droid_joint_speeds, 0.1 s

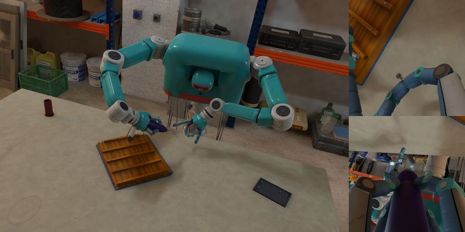R joints 83 45 -91 63 -26 90 4, 457 -151 192, -59 59 -56, -81 -47 36, 29, tips 0 -21 123, 21 0 122, 0 22 122, -21 0 122. L joints 67 35 -87 128 -149 55 -37, 321 -28 88, 26 -60 -76, -91 -41 0, 0, tips 0 5 110, 83 0 118, 0 -5 110, -83 0 118. Torso joints 426. Base. Camera 1486 69 915, -84 -12 -53, -21 97 12

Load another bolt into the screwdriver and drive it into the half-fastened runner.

[-0.13, 0.00, 0.04, 0.07, 0.12, 0.01, 0.00, 0.89, 0.000, 0.000, 0.000, 0.000, 0.000, 0.000, 0.000, 0.000, 0.000, 0.000, 0.000, 0.000, 0.00, 0.00, 0.00, 0.00, 0.00, 0.00, 0.00, 1.00, 0.000, 0.000, 0.000, 0.000, 0.000, 0.000, 0.000, 0.000, 0.000, 0.000, 0.000, 0.000, 0.000, 0.000, 0.000, 0.00]
